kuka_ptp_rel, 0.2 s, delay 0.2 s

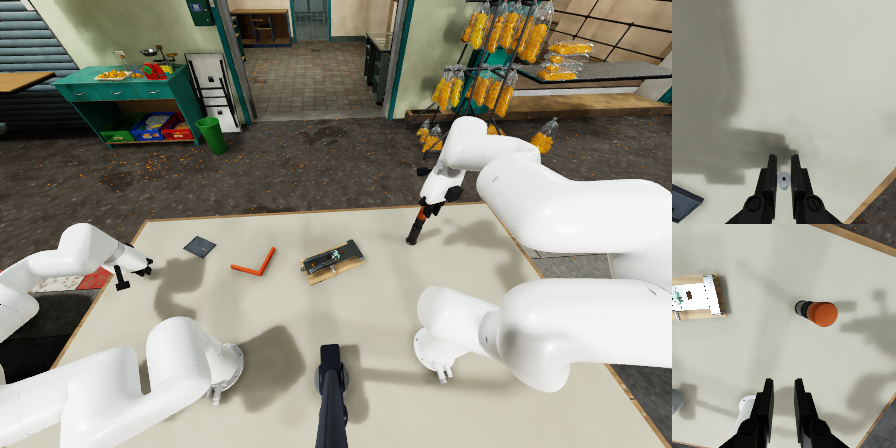R joints -27 -29 19 132 9 76 -30, 399 -352 292, -1 0 -100, 29 -96 0, 21. L joints 59 -68 -100 122 -77 63 -167, 398 699 41, 13 4 -99, -26 96 0, 14. Camera -83 -6 805, 65 -5 -76, -8 -100 0

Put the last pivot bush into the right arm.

L: PTP_REL {A1 -1.15, A2 1.66, A3 1.83, A4 1.81, A5 0.69, A6 0.01, A7 4.43}
L: GRIP(9.4)
